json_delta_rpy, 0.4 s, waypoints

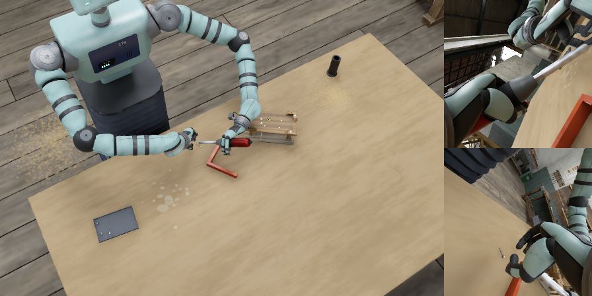R 435 134 52, 14 30 -94, -72 68 11, 6, tips 15 26 90, 15 52 91, 5 37 62. L 568 202 107, 50 -53 -69, -18 71 -68, 0, tips 12 -34 102, 17 -39 103, 4 -34 101. Base. Camera 1260 -231 1492, -44 27 -86, 51 86 0

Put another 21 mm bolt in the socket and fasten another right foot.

{"right": {"position": {"x": -3.7, "y": 5.9, "z": -6.8}, "rotation": {"roll": -7.6, "pitch": 4.3, "yaw": -6.9}, "thumb": {"thumb_x": 0.1, "thumb_y": 0.4, "thumb_z": 0.1}, "index": {"index_x": 0.0, "index_y": 0.0, "index_z": -0.1}, "middle": {"middle_x": 0.0, "middle_y": 0.5, "middle_z": 0.0}}, "left": {"position": {"x": 43.6, "y": 32.6, "z": 18.7}, "rotation": {"roll": 0.3, "pitch": 0.1, "yaw": 0.1}, "thumb": {"thumb_x": 5.9, "thumb_y": -22.5, "thumb_z": -10.8}, "index": {"index_x": -2.1, "index_y": 20.3, "index_z": -13.2}, "middle": {"middle_x": 0.6, "middle_y": 2.1, "middle_z": -2.0}}, "base": {"forward": 0.0, "left": -0.1, "turn_left": 0.0}}
